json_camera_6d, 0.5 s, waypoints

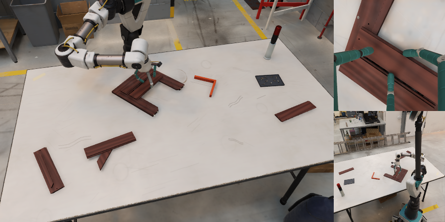R -100 -172 1454, 10 42 90, -59 75 -29, 66, tips 0 -44 199, 31 21 199, -30 22 198. Base. Camera 1783, 1 -66 -76
{"arm": {"position": [-0.100, -0.172, 1.454], "rotation": [0.798, 0.507, -0.325, -0.594, 0.751, -0.288], "gripper": 0.066, "thumb": [0.000, -0.044, 0.199], "index": [0.031, 0.021, 0.199], "middle": [-0.030, 0.022, 0.198]}, "base": [0.000, 0.000, 0.000]}

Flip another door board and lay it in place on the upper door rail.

{"arm": {"position": [-0.100, -0.172, 1.454], "rotation": [0.798, 0.507, -0.325, -0.594, 0.751, -0.288], "gripper": 0.067, "thumb": [0.000, -0.044, 0.199], "index": [0.033, 0.021, 0.199], "middle": [-0.033, 0.021, 0.199]}, "base": [0.000, 0.000, 0.000]}
